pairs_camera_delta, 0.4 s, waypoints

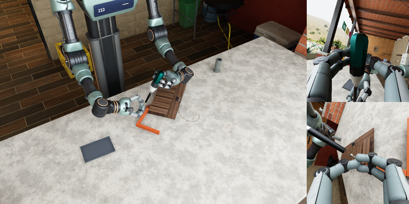R -50 20 1210, 82 -2 58, -5 99 12, 0, tips 0 -5 128, 12 4 130, -12 4 129. L 23 -105 1105, -64 17 -75, -63 -68 38, 27, tips 0 23 145, 12 -21 147, -12 -22 146. Base. Camera 964, 0 -71 -70

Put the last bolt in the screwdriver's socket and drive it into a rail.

R: position x=+1 y=-4 z=-4 thumb thumb_x=+0 thumb_y=+3 thumb_z=-2 index index_x=+0 index_y=-3 index_z=-1 middle middle_x=+0 middle_y=-2 middle_z=-2 | L: position x=+0 y=-1 z=-1 rotation rx=+0.0 ry=+0.0 rz=+0.0 grip=-15 thumb thumb_x=+0 thumb_y=-27 thumb_z=-12 index index_x=+0 index_y=+22 index_z=-8 middle middle_x=+0 middle_y=+21 middle_z=-8 | base forward=+0 left=+0 turn_left=+0.0
